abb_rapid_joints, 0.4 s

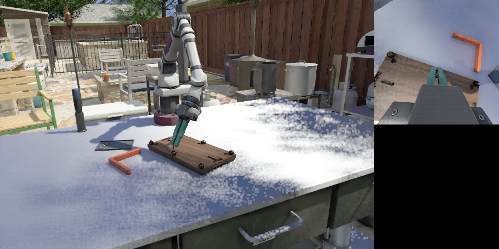R joints 3 44 103 -75 39 99, 464 -150 69, 23 -52 -82, -85 -51 9, 6. Camera 1343 -471 444, -88 37 -31, 40 92 -3
MoveAbsJ [3.3,43.7,102.8,-74.8,39.4,99.4], vmax, fine, tool0;
g_MoveTo 5.8;

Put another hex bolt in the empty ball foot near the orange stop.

MoveAbsJ [3.3,44.9,102.2,-75.3,39.4,99.8], vmax, fine, tool0;
g_MoveTo 0.0;
